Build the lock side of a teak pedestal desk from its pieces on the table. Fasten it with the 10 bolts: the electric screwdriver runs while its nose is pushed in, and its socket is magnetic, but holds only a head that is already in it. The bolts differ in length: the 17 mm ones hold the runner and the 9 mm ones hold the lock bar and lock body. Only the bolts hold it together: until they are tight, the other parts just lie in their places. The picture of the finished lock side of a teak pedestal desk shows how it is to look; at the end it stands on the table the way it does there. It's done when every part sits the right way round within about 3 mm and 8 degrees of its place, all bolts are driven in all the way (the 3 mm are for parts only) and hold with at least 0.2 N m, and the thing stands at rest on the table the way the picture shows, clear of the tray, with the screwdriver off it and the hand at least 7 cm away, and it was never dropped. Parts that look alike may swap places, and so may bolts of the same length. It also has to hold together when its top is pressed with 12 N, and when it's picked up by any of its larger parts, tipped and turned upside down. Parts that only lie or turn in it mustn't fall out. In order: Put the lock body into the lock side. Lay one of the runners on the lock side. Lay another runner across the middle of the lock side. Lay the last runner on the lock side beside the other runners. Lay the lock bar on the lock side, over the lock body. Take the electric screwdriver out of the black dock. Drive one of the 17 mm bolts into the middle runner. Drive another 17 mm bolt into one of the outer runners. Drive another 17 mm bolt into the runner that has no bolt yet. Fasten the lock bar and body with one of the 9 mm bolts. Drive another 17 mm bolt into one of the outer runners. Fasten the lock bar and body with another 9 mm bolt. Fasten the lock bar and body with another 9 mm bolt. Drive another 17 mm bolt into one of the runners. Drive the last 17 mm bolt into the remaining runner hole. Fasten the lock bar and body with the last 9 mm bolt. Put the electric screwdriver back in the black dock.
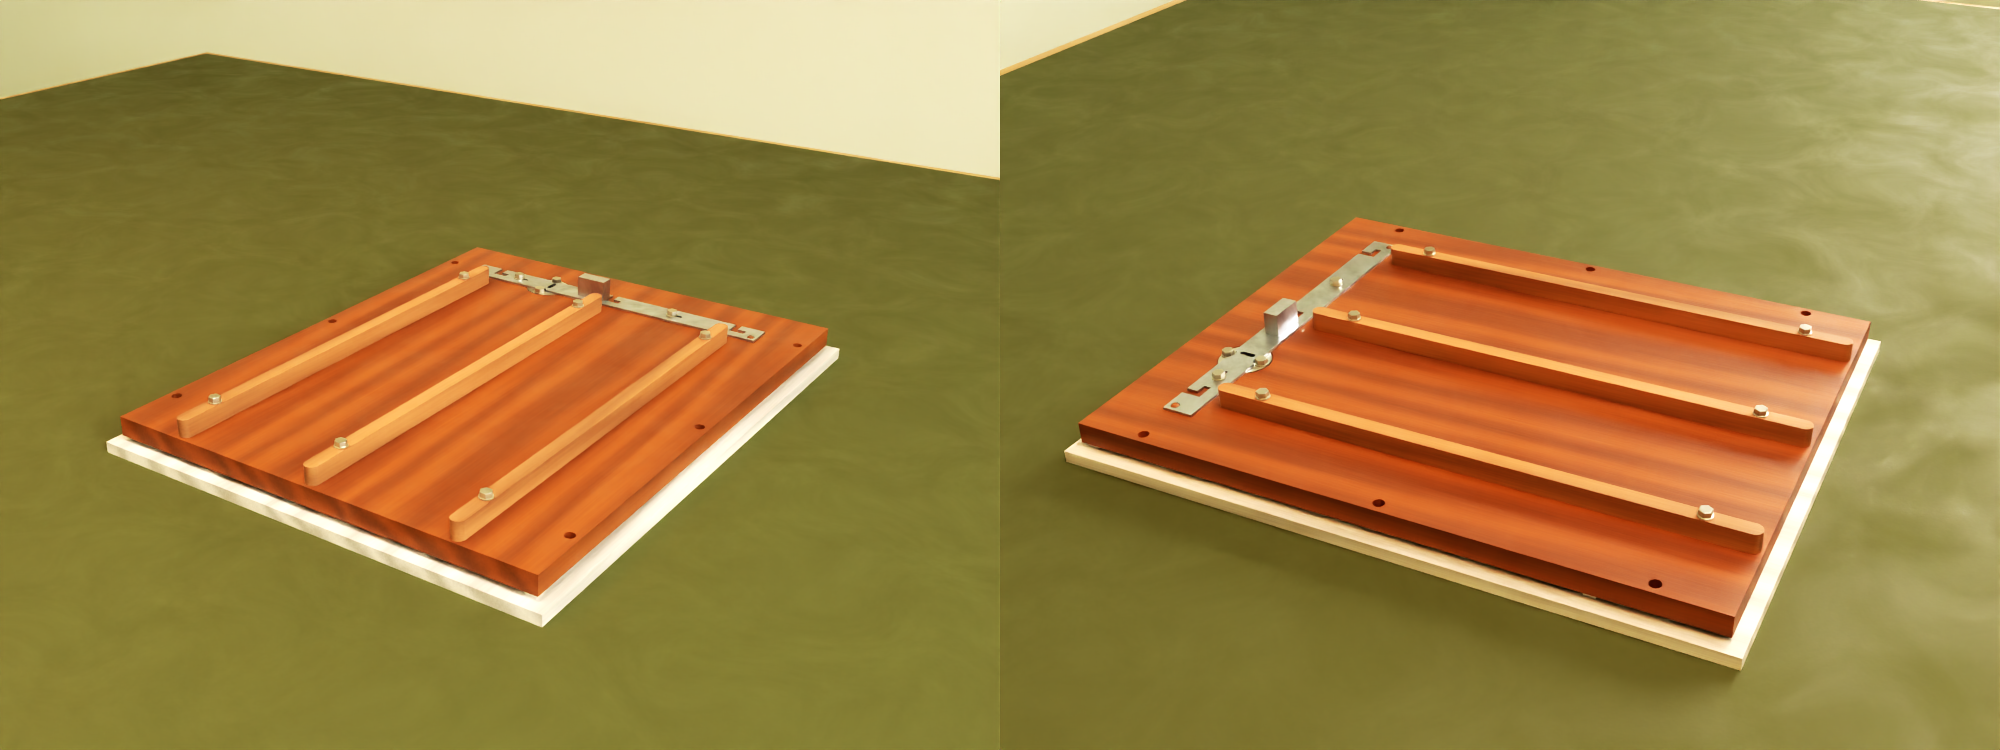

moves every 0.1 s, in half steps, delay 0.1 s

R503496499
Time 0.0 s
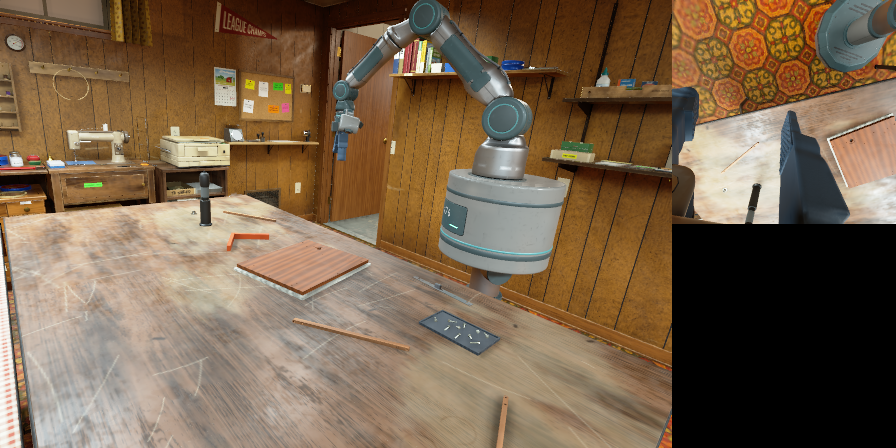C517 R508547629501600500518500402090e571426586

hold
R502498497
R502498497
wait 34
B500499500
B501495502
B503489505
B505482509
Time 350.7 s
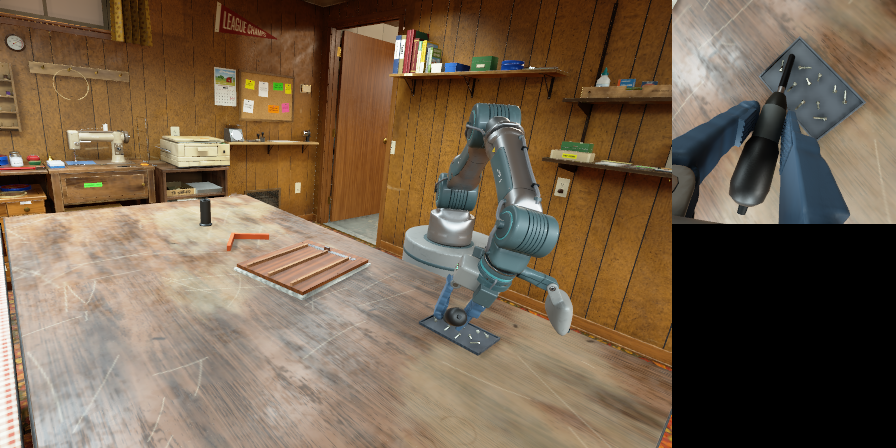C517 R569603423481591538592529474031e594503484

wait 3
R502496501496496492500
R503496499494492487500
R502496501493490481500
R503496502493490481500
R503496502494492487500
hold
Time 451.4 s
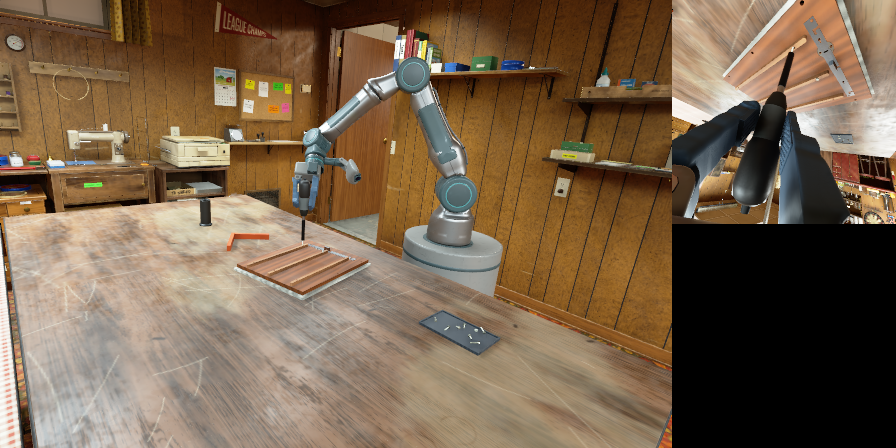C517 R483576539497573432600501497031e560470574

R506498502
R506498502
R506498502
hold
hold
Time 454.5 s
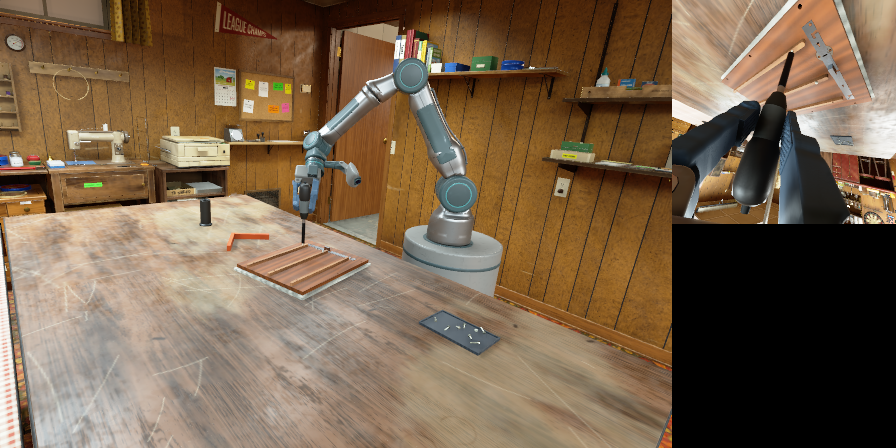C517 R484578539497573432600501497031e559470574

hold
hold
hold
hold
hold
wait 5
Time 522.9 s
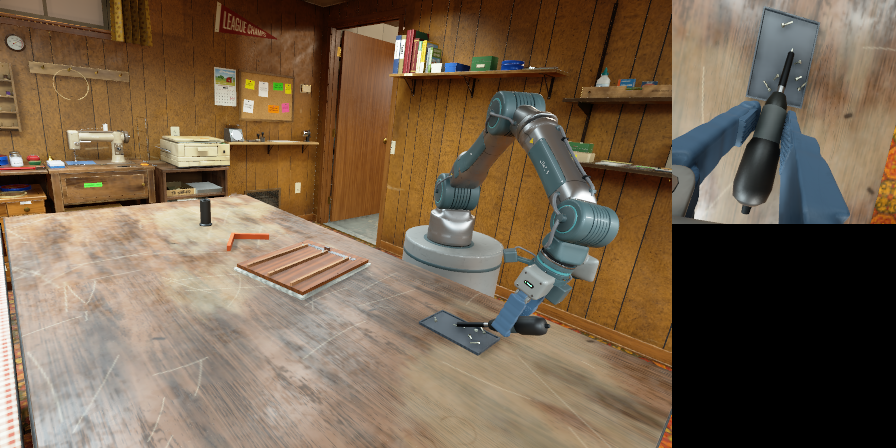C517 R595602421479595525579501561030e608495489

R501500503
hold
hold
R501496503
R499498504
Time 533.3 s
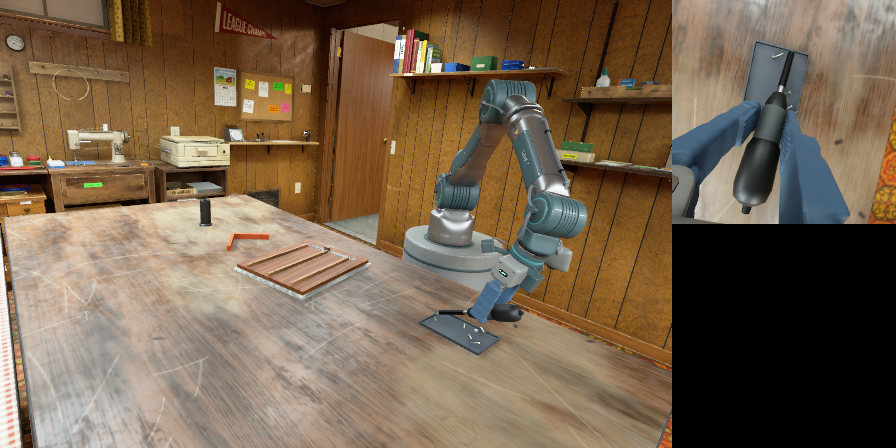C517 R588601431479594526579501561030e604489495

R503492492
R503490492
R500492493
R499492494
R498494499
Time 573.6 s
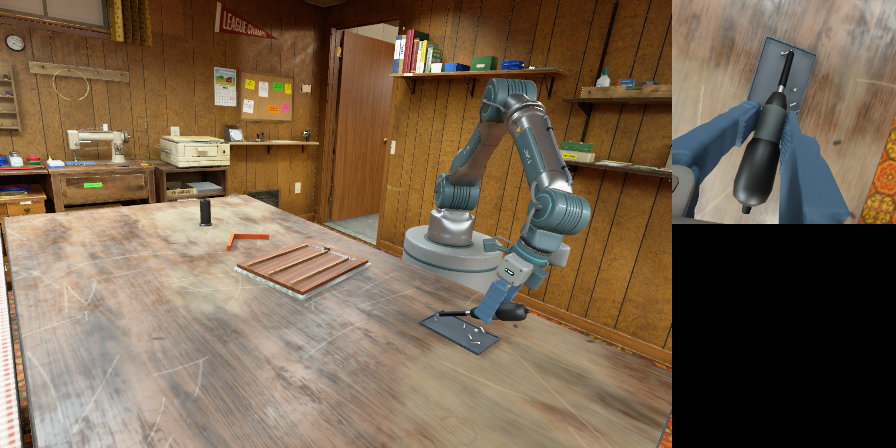C517 R588600429478595523573501569030e605488496

hold
hold
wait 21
R501488503
R499470504
R493452510497502498500
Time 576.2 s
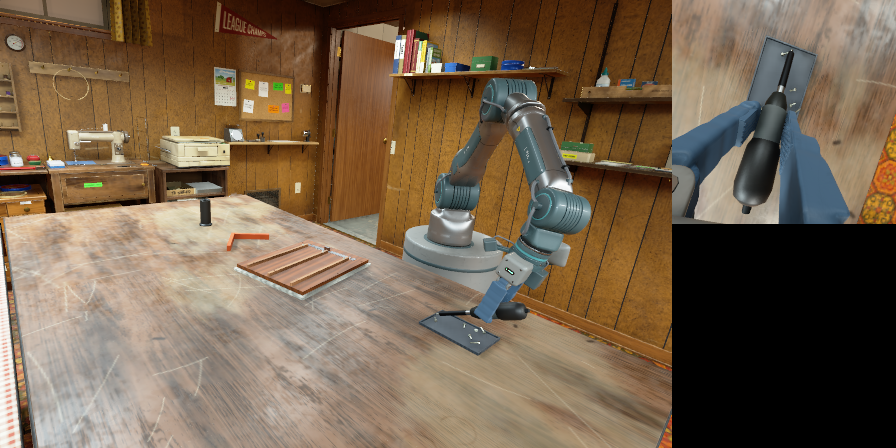C517 R588597430478595522573501568030e605487497

R482442519493504493500
R464440532492506487500
R446444545494510484500
R432452555495514482500
R427464559493516481500
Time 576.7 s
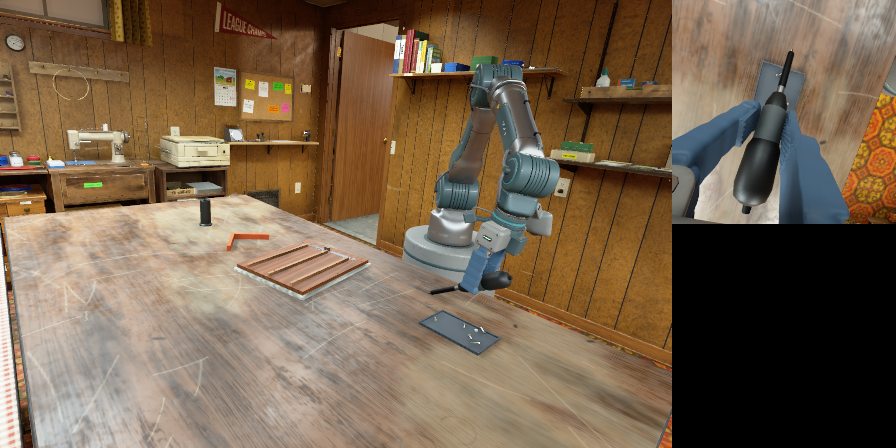C517 R576584440492598518578495562030e598477510

R427470559492516480500
R428474560492518480500
R430474561489520481500
R429474563488520482500
R427474566485520483500
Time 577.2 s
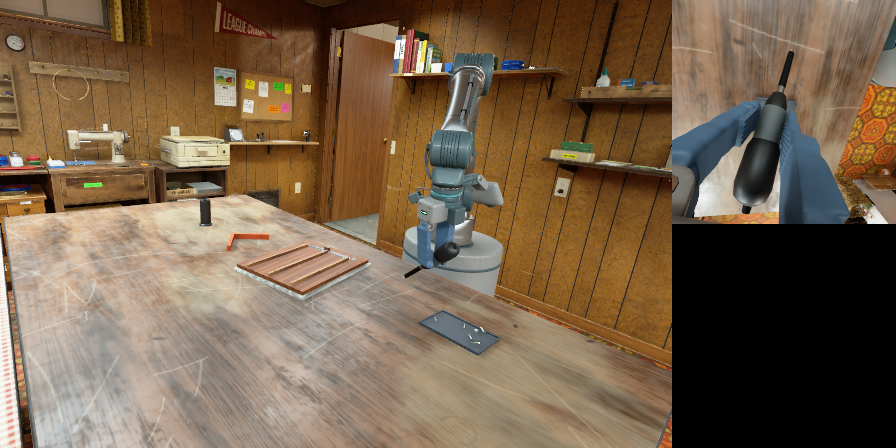C517 R560579453511599509585486551030e587470525

R427478569484520484500
R426480571483522486500
R428482572482524488500
R429482573481524489500
R433484575478524493500
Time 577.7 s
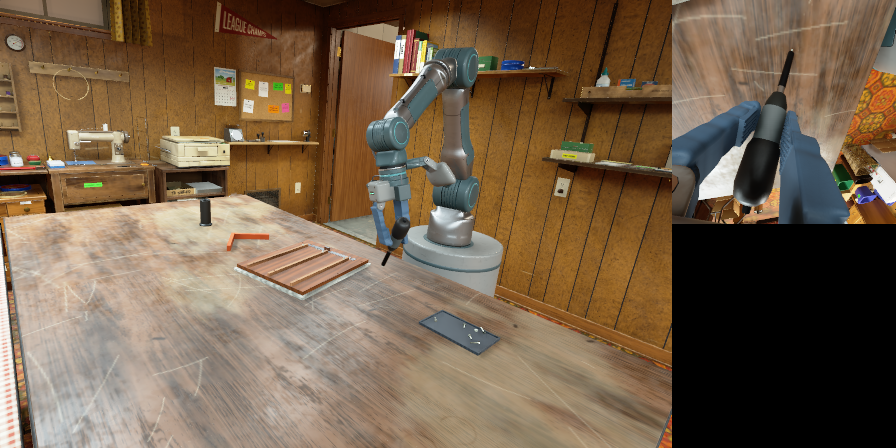C517 R541575471524596489591482536030e581465540

R434486576479526496500
R438490579479526496500
R440490578478526497500
R444488580478528500500
R444484583479530503500
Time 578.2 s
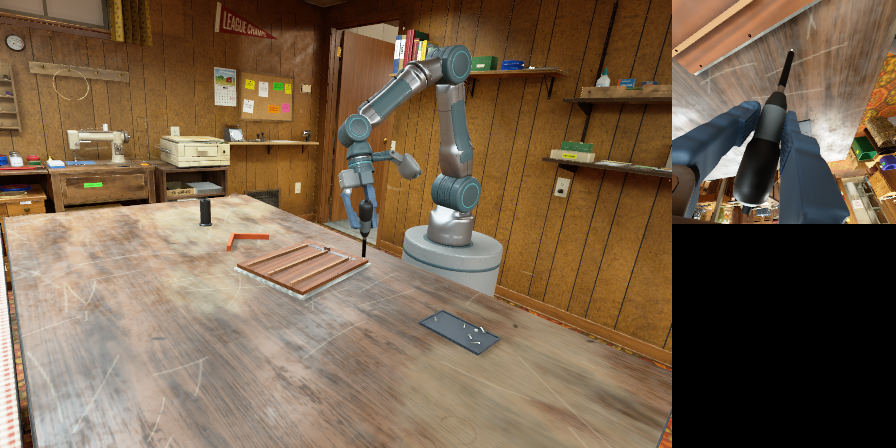C517 R525573491522591464597483517030e581463554

R443486589479530506500
R440488593481530507500
R444488590480530508500
R448490588482530509500
R450492589484530513500
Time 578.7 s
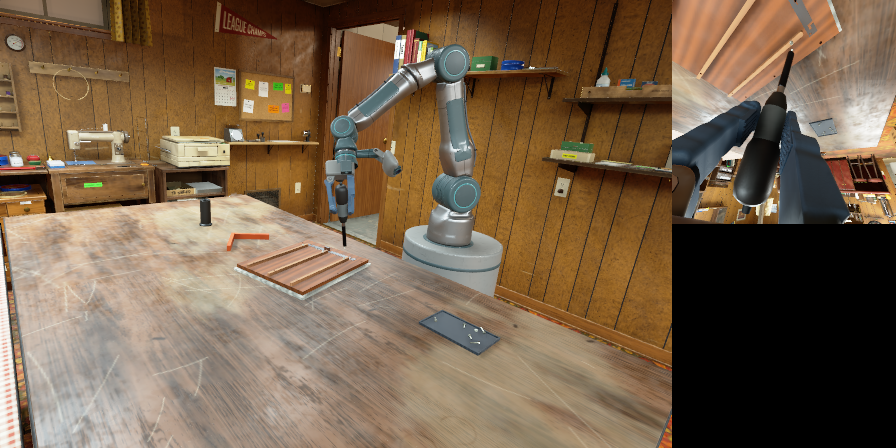C517 R511570514504582443599490493030e583461564

R451496588487530513500
R453496581488530514500
R454498575491526513500
R460500567493522510500
R463504559494520508500
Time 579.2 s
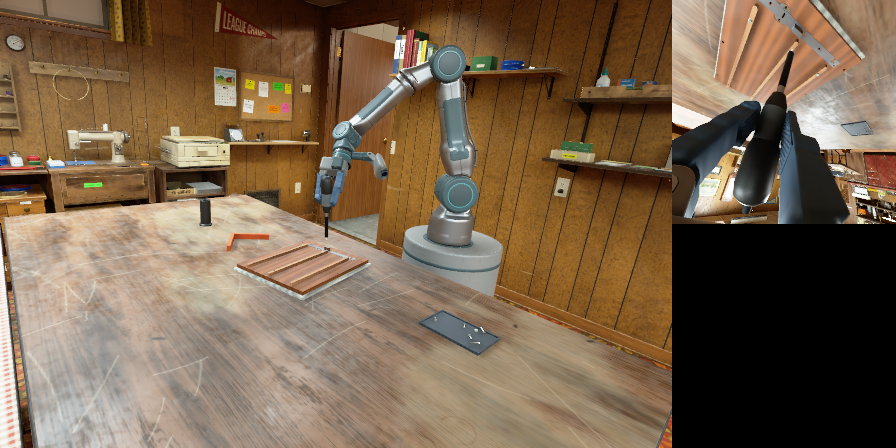C517 R497570536480574436595499469030e583461570

R469506549496516507500
R476510539497512505500
R481514525499508502500
R487516516500506500500
R494516506
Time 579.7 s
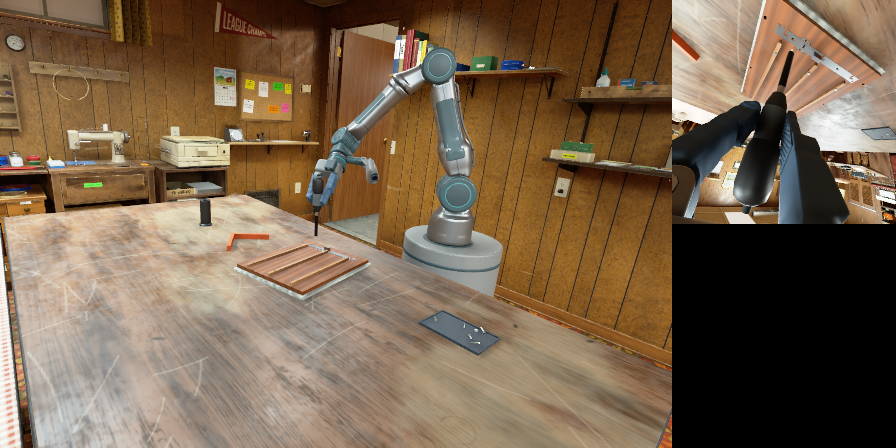C517 R491574543473572437592500461030e578462573

R502510501
hold
hold
hold
hold
hold
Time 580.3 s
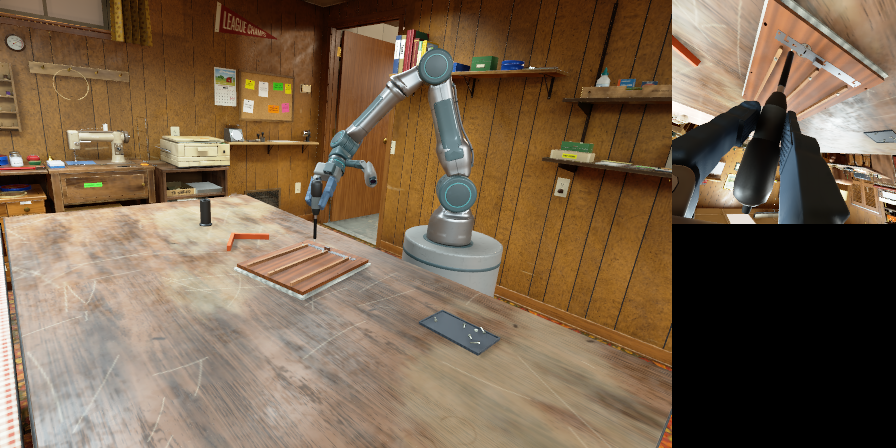C517 R491575543473573437592500461030e577463573

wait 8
R502496501
R502498501
R500500500
R500502500
R503502499
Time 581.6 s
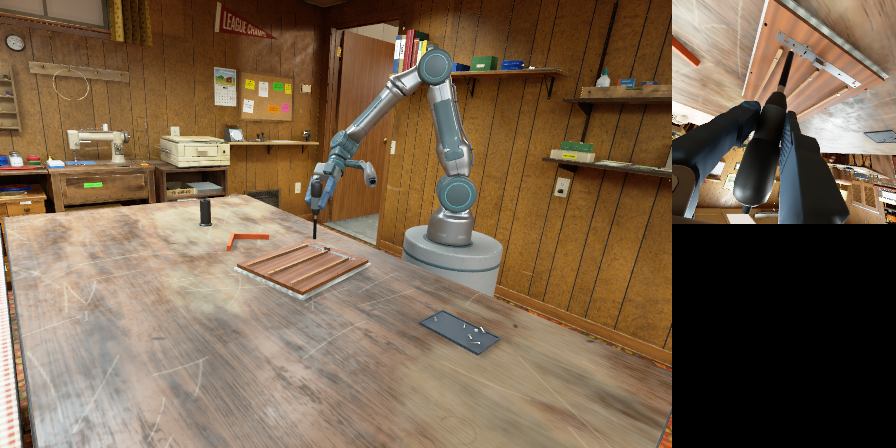C517 R491576543473573437592500461030e576463573

R503502499
R503502499
R502504501
R502502501
R502502501
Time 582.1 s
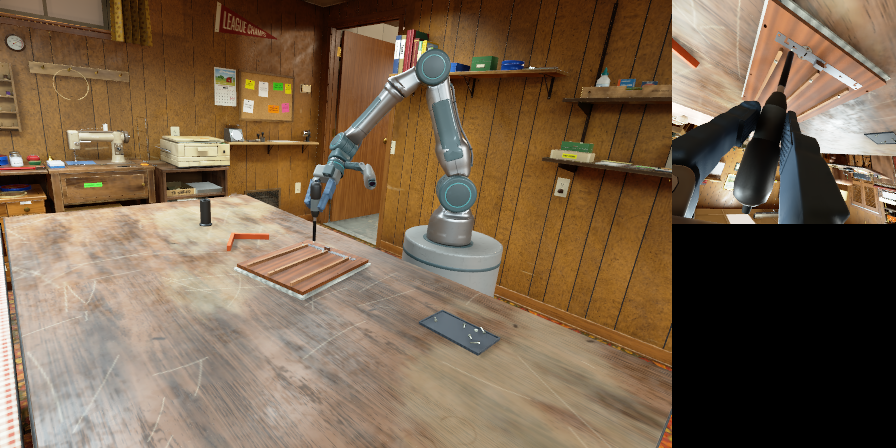C517 R491578543473573437592500461030e575464574

R502502501
R502502501
R502500501
R502500501
hold
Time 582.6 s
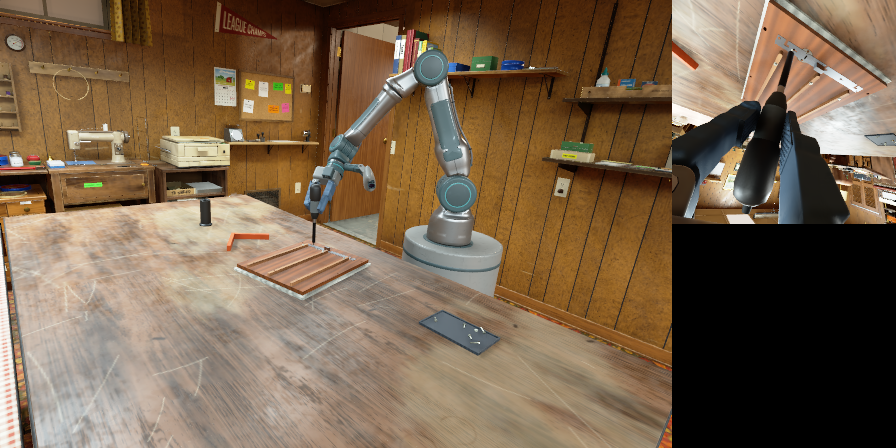C517 R491579544473573437592500461030e573464574

R503500499
R504500501
hold
R503496499
hold
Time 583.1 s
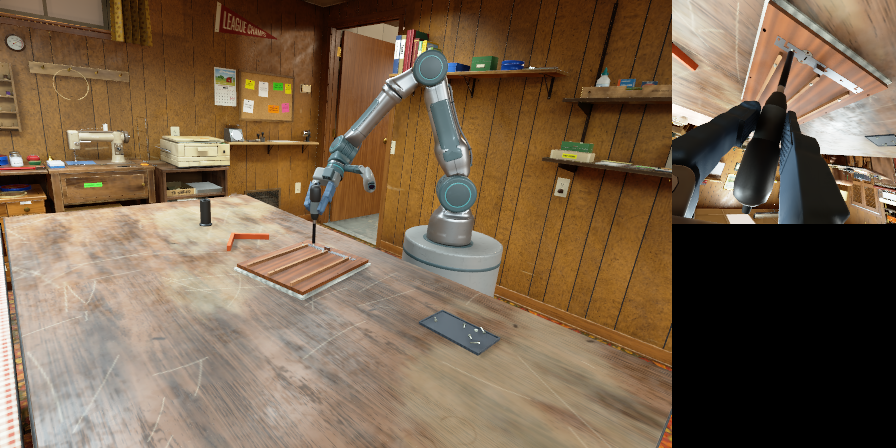C517 R491580544472572437592501461030e573464574

hold
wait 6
R504496501
R507498497
R507498497
R507498497
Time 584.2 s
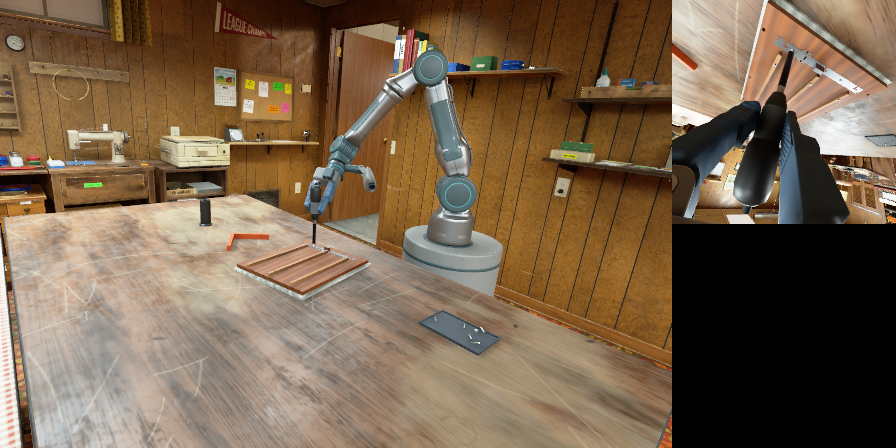C517 R491580543472573437592501461030e574464574

hold
R506496499
R504496501
R504498501
R502498501
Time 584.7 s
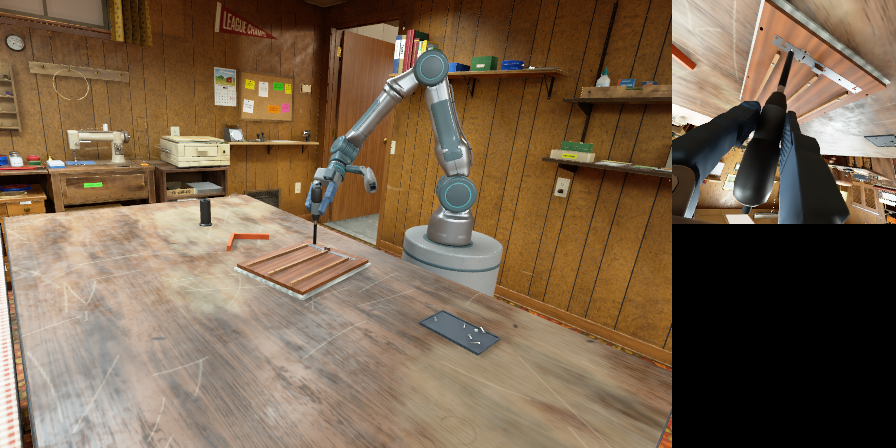C517 R492580543472572437592501461030e574464574

R501498498
R500498500
hold
R501498503
hold
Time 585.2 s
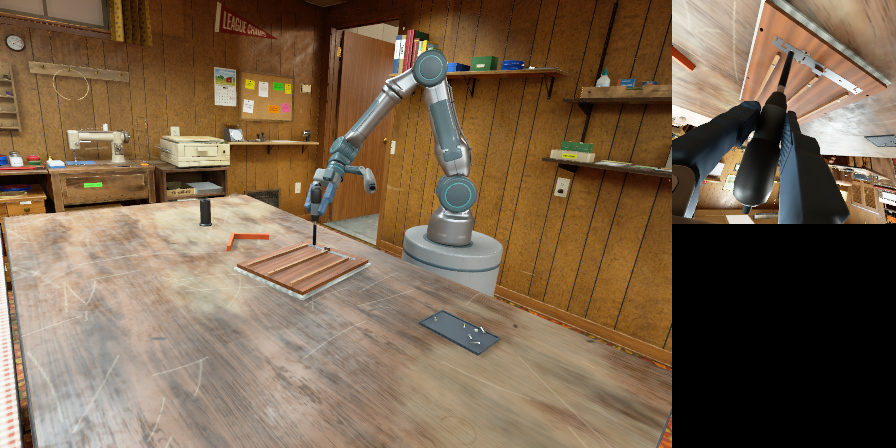C517 R491581543473573437592500461030e573464574

hold
hold
R504496501
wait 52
R503498499
R501500498
R501504498
hold
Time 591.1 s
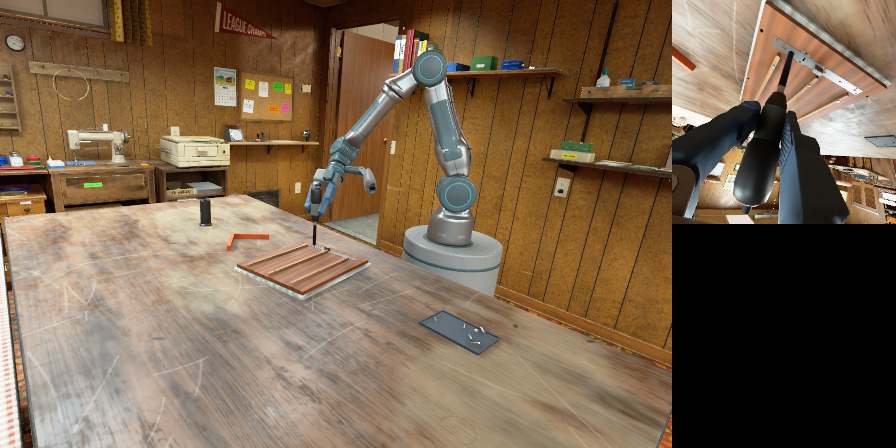C517 R491581543473572437592500461030e572464574

R503502499
hold
R504502498
hold
R506502499
R504502501
R502502501
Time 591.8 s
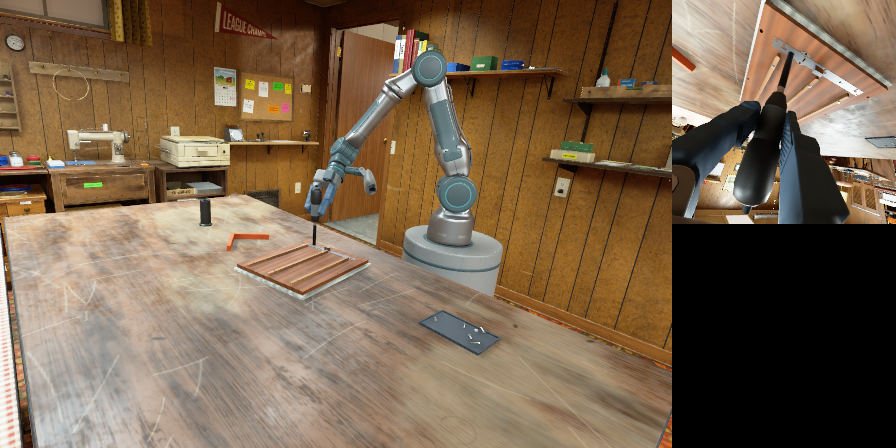C517 R491581543472572437592501461030e572464574

hold
R500504500
hold
R501502498
hold
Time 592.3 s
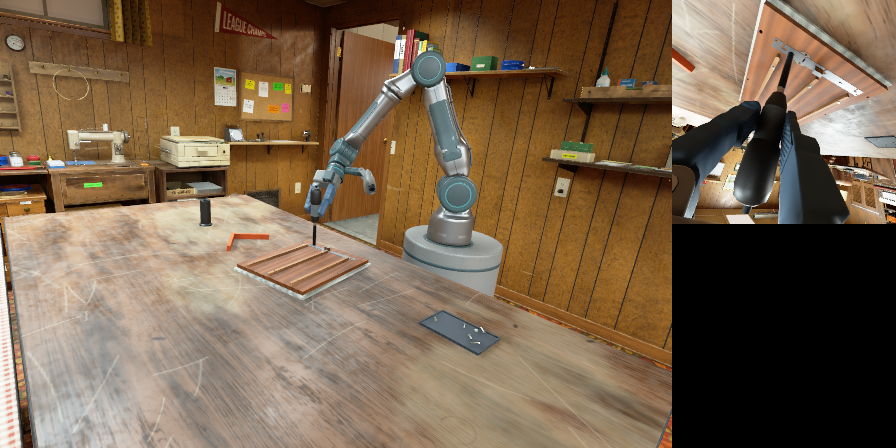C517 R491582543473572437592500461030e572465574

R502502497
hold
R504502498
R503502499
hold
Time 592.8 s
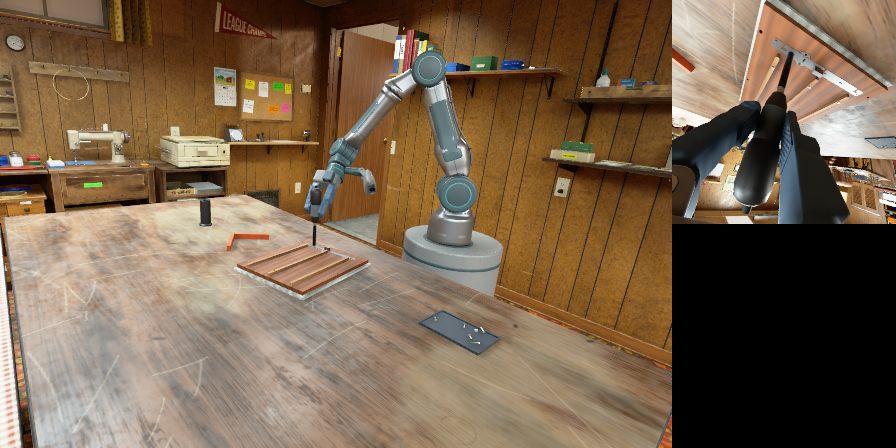C517 R491582543472573437592501461030e572464574

hold
R503504499
hold
hold
hold
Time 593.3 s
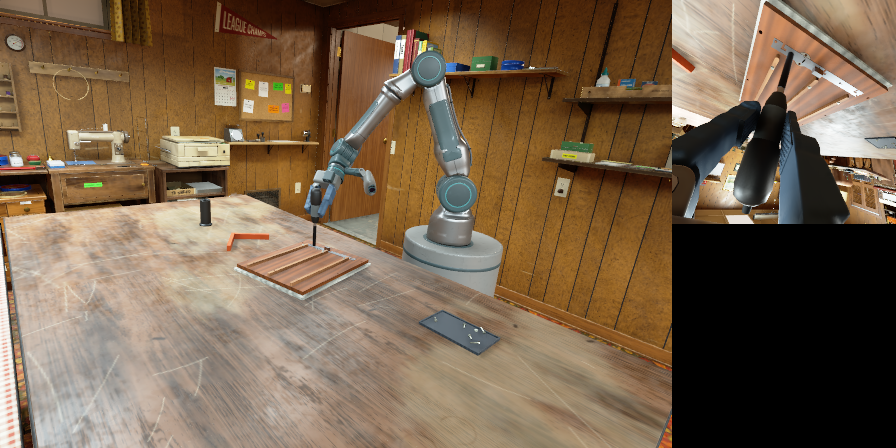C517 R491582543472572437592501461030e572465574

hold
hold
R503504499
hold
hold
